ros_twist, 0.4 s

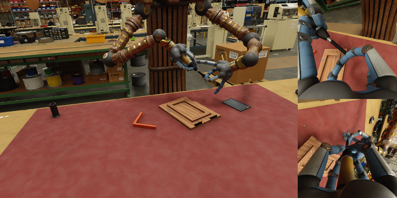R 511 1 244, 20 71 -68, 80 28 52, 25, tips 0 -23 178, 22 -2 178, 2 22 178, -21 4 178. L 534 85 160, -58 -63 -51, -80 56 22, 0, tips 0 7 162, 132 0 168, 0 -7 162, -131 0 168. Base. Camera 1595 -454 589, -89 13 -44, 17 98 -5

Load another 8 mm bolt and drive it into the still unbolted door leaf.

right_twist: {linear: {x: 0.003, y: -0.002, z: -0.001}, angular: {x: 0.00, y: 0.00, z: 0.00}}
right_gripper: {position: 0.010}
right_thumb: {thumb_x: 0.000, thumb_y: 0.000, thumb_z: 0.000}
right_index: {index_x: 0.000, index_y: 0.000, index_z: 0.000}
right_middle: {middle_x: 0.000, middle_y: 0.000, middle_z: 0.000}
right_ring: {ring_x: 0.000, ring_y: 0.000, ring_z: 0.000}
left_twist: {linear: {x: 0.000, y: -0.001, z: -0.005}, angular: {x: 0.04, y: 0.12, z: -0.19}}
left_gripper: {position: 0.000}
left_thumb: {thumb_x: 0.000, thumb_y: 0.000, thumb_z: 0.000}
left_index: {index_x: 0.000, index_y: 0.000, index_z: 0.000}
left_middle: {middle_x: 0.000, middle_y: 0.000, middle_z: 0.000}
left_ring: {ring_x: 0.000, ring_y: 0.000, ring_z: 0.000}
cmd_vel: {linear: {x: 0.000, y: 0.000}, angular: {z: -0.002}}
